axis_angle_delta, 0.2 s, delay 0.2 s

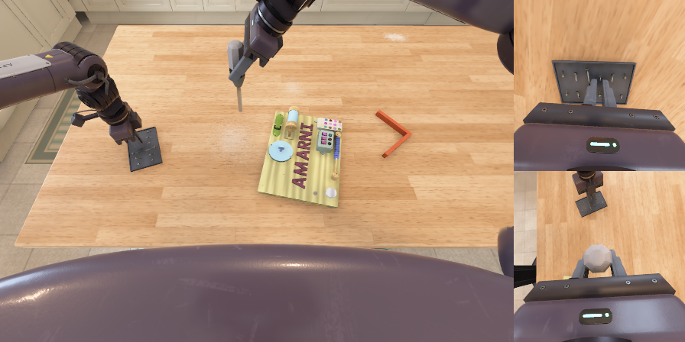R 566 49 272, 0 57 -82, 100 0 0, 34. L 538 374 24, 0 0 -100, 96 28 0, 9. Base. Head 0 62. Camera 121 2 625, 46 0 -89, 0 -100 0

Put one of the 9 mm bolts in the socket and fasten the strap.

right position: 0.0 0.0 0.1; gripper: 2.4
left position: 0.0 0.2 -0.7; rotation: 0.49 -0.57 -0.65 0.1; gripper: 1.0
base: 0.0 0.0 0.0
head: 0.0 -0.2
